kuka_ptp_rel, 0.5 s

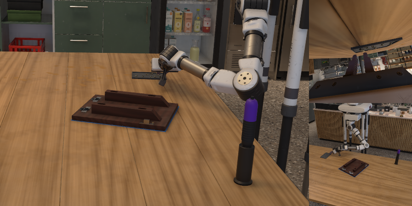R joints -80 50 116 130 97 53 46, 539 -218 36, -2 -86 -51, 100 -2 0, 19. Torso joints 642. Base. Camera 886 1872 591, -14 -94 -31, -99 14 5

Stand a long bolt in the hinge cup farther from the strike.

PTP_REL {A1 2.28, A2 -1.61, A3 1.11, A4 -2.35, A5 2.19, A6 -1.55, A7 -0.04}
GRIP(12.1)
